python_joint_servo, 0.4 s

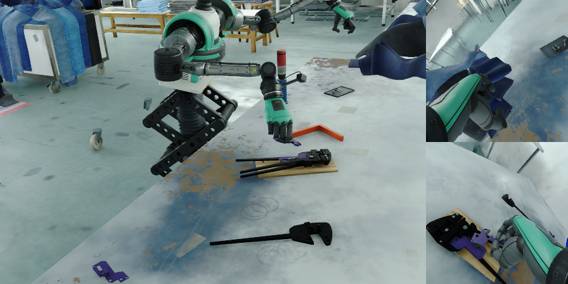R joints 41 88 -35 96 52 -75 79, 488 -586 93, 0 2 -100, 42 -91 -2, 0, tips 21 39 107, 19 55 107, 7 45 63, -10 43 56, -22 42 50. L joints 72 50 -23 62 69 -85 -33, 636 449 183, -1 2 -100, -89 46 2, 27, tips 16 -18 107, 16 -76 107, 6 -44 74, -10 -40 66, -21 -39 60. Torso joints 180. Base. Camera 676 -1855 720, -28 86 -43, 96 27 -9
right.servo_j([0.718, 1.537, -0.603, 1.675, 0.913, -1.311, 1.370])
right.gripper.move(0.000)
right.move_thumb(0.021, 0.039, 0.107)
right.move_index(0.019, 0.055, 0.107)
right.move_middle(0.007, 0.045, 0.063)
right.move_ring(-0.010, 0.043, 0.056)
right.move_little(-0.022, 0.042, 0.050)
left.servo_j([1.264, 0.867, -0.397, 1.075, 1.206, -1.483, -0.578])
left.gripper.move(0.027)
left.move_thumb(0.016, -0.018, 0.107)
left.move_index(0.016, -0.076, 0.107)
left.move_middle(0.006, -0.044, 0.074)
left.move_ring(-0.010, -0.040, 0.066)
left.move_little(-0.021, -0.039, 0.060)
torso.move(0.180)
base.move(0.000, 0.000, 0.000)

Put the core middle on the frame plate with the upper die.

right.servo_j([0.695, 1.481, -0.620, 1.565, 0.858, -1.304, 1.429])
right.move_thumb(0.021, 0.055, 0.095)
right.move_index(0.022, 0.041, 0.098)
right.move_ring(-0.011, 0.042, 0.056)
right.move_little(-0.021, 0.042, 0.050)
left.servo_j([1.264, 0.868, -0.396, 1.074, 1.207, -1.484, -0.579])
left.move_middle(0.006, -0.044, 0.073)
